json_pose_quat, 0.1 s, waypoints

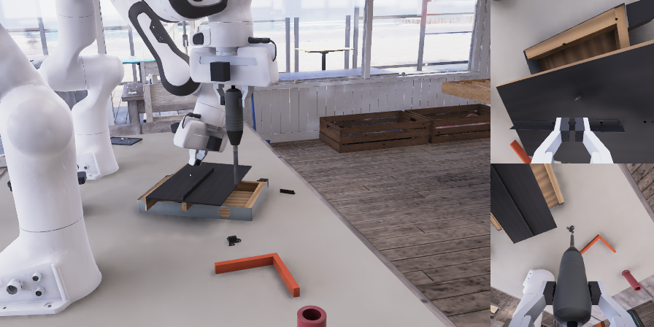R 430 -270 322, -1 0 -100, 68 -73 0, 38. L 366 -5 116, -37 -10 -93, 63 70 -33, 6. Camera 260 -1189 486, 19 93 -31, 98 -21 -4
{"right": {"position": [0.430, -0.270, 0.322], "rotation": [0.001, -0.930, -0.368, 0.003], "gripper": 0.038}, "left": {"position": [0.366, -0.005, 0.116], "rotation": [0.154, -0.369, -0.909, 0.117], "gripper": 0.006}}

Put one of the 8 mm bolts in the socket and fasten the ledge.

{"right": {"position": [0.430, -0.270, 0.323], "rotation": [0.001, -0.932, -0.363, 0.003], "gripper": 0.000}, "left": {"position": [0.362, -0.005, 0.114], "rotation": [0.127, -0.435, -0.886, 0.094], "gripper": 0.008}}
